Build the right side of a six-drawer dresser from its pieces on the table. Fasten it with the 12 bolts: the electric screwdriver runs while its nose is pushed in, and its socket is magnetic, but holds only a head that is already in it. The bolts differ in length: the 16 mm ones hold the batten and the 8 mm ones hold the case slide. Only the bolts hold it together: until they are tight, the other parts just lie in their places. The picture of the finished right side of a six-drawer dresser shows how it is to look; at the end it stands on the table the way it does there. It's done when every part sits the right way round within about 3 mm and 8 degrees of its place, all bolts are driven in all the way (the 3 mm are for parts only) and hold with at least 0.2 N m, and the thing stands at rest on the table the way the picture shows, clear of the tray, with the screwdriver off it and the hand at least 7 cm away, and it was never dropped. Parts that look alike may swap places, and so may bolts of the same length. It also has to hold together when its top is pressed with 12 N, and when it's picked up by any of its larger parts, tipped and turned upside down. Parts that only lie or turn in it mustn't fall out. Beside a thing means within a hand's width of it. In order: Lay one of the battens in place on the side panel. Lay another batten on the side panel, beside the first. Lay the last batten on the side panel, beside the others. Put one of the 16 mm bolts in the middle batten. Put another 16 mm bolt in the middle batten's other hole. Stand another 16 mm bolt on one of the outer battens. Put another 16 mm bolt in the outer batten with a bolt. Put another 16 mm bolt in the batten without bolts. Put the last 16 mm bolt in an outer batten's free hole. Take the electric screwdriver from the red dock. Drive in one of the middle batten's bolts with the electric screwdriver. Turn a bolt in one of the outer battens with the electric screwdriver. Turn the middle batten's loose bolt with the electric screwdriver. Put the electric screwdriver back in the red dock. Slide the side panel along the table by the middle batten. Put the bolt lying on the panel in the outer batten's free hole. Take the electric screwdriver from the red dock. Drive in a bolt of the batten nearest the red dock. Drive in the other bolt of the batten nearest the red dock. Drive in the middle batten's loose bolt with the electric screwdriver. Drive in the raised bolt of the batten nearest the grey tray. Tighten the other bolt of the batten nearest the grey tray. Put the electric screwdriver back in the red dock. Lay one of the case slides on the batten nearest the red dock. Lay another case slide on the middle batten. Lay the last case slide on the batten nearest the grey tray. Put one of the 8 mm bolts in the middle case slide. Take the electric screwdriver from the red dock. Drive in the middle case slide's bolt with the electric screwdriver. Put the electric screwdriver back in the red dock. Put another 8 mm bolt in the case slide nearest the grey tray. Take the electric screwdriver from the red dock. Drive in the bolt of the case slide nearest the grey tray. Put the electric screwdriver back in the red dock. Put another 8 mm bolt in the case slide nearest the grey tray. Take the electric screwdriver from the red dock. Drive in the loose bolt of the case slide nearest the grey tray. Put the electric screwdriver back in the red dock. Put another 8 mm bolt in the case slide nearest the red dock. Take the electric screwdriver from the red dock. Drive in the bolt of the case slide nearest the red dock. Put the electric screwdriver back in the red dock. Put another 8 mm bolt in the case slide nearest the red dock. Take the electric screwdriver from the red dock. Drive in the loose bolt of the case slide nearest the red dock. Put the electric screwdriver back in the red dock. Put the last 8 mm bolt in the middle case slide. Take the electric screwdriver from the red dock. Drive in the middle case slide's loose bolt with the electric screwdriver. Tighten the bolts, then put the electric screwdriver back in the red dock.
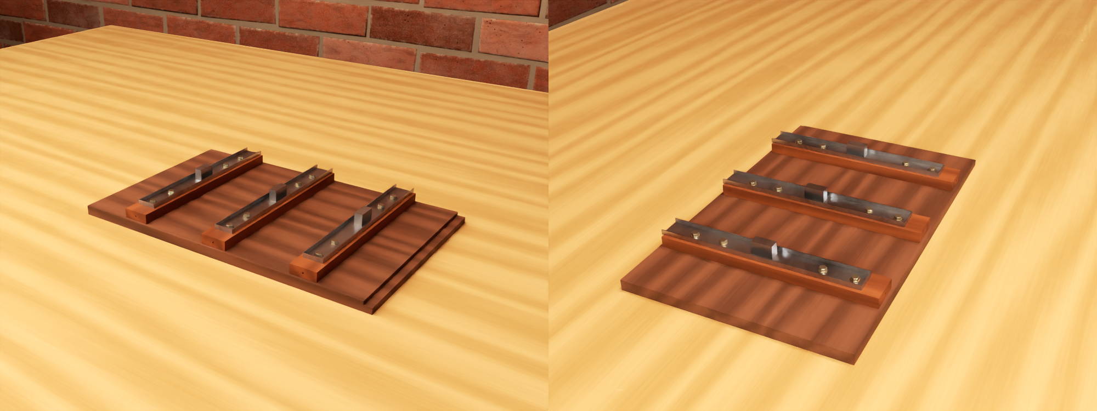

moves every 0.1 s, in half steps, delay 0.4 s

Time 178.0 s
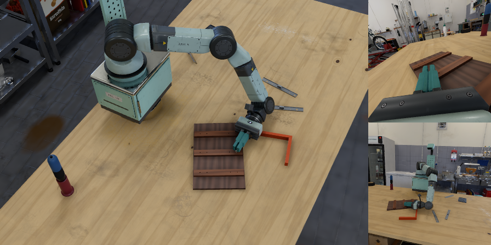C550 R527856514449507414414501551005e518783582

R495500504
R499498503
R500496500
R502498499500502500500
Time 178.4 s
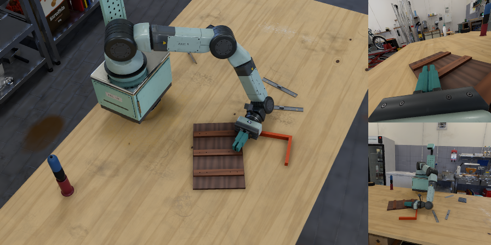C550 R527856515449507414414501551005e518782582

R504500498
R502502499
R502502499
R500504500
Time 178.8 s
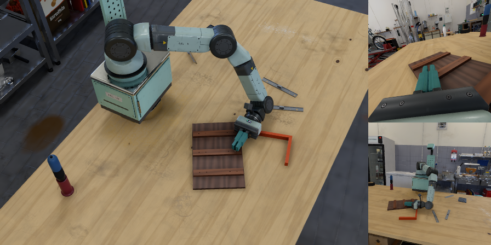C550 R527856515449507414414500551005e518782582

R500506500
hold
R498504501
hold
